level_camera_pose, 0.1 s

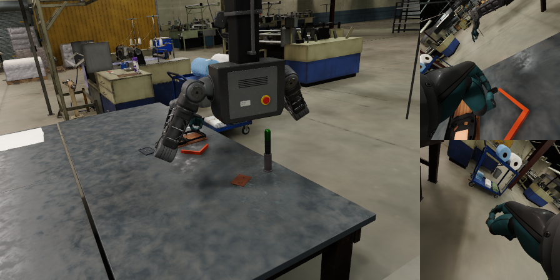R 403 708 2282, -1 100 8, -13 -8 99, 0, tips 33 78 94, 28 110 122, 6 40 64, -10 38 59. L -125 636 1818, 4 100 3, -73 5 -68, 1, tips 17 -35 106, 19 -56 108, 7 -45 63, -10 -43 56. Base. Camera 772, -3 36 93, 100 8 0
R601677820499600508487492599000t500500500i500500500m500500500r500500500 L469659704504600503427505432001t500500500i500500500m500500500r500500500 B500500500

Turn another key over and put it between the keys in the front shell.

Rr500501500 L468658705504600503427505432000t500495497i501504498m500500501r500500501
